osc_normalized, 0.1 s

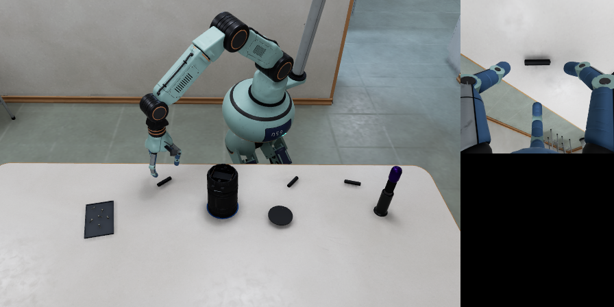R 71 -576 95, 0 0 -100, -35 -94 0, 88, tips 0 -53 147, 45 26 146, -45 26 146. Base. Camera 1106 -959 1109, -62 41 -66, 54 84 1

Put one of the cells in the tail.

[-0.002, -0.003, -0.017, 0.000, 0.000, 0.000, -0.26, 0.000, 0.000, 0.000, 0.000, 0.000, 0.000, 0.000, 0.000, 0.000, 0.000, 0.000, 0.000]
